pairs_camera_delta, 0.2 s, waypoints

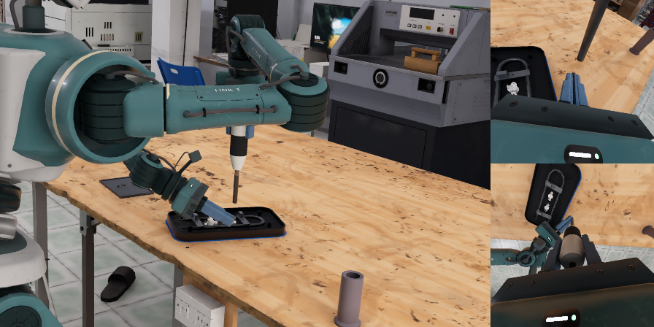R -11 -70 1398, -7 95 29, 85 21 -49, 37. L -38 123 1458, 86 50 1, -15 27 -95, 2. Base. Camera 592, 6 -96 -28

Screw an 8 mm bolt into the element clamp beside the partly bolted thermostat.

R: position x=+1 y=-16 z=-4 grip=-37 | L: position x=+1 y=-5 z=-1 rotation rx=-0.4 ry=+0.8 rz=-2.9 grip=+1 | base forward=+0 left=+0 turn_left=+0.0
